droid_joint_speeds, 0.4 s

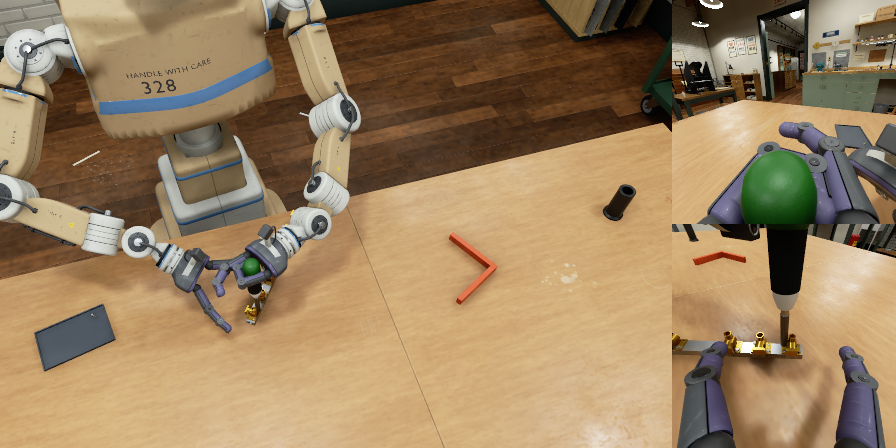R joints 56 33 -79 92 -13 -17 154, 533 -49 53, 59 66 -47, 75 -66 0, 126, tips 0 -75 146, 0 74 147. L joints 57 4 -54 49 -24 25 126, 586 -85 180, 38 -93 2, -93 -38 -2, 0, tips 0 2 139, 0 18 63. Torso joints 431. Base. Camera 1153 -101 1131, -54 24 -81, 39 92 1

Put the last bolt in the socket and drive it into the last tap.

[0.01, 0.10, 0.03, 0.16, -0.06, -0.06, 0.05, 0.00, 0.000, 0.000, 0.000, 0.000, 0.000, 0.000, 0.10, 0.15, 0.08, 0.56, -0.02, -0.45, 0.31, 1.00, 0.000, 0.000, 0.000, 0.000, 0.000, 0.000, 0.003, 0.000, 0.000, 0.000]
